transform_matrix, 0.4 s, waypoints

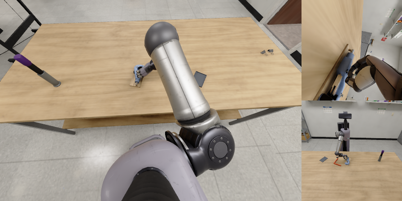R 548 -139 42, 68 36 -64, -47 88 0, 0, tips 15 34 90, 16 45 91, 5 37 58, -8 34 52. Base. Head -24 64. Camera 108 -26 558, 40 -18 -90, -41 -91 0
matrix: -0.567 -0.470 0.676 0.548 -0.301 0.883 0.361 -0.139 -0.766 0.002 -0.642 0.042; gripper: 0.000; thumb: 0.015 0.034 0.090; index: 0.016 0.045 0.091; middle: 0.005 0.037 0.058; ring: -0.008 0.034 0.052
base: 0.000 0.000 0.000
head: -0.417 1.117

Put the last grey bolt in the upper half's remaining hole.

matrix: -0.456 -0.471 0.755 0.548 -0.238 0.882 0.406 -0.141 -0.858 0.005 -0.514 0.042; thumb: 0.015 0.035 0.090; index: 0.016 0.044 0.090
base: 0.000 0.000 0.001
head: -0.416 1.117
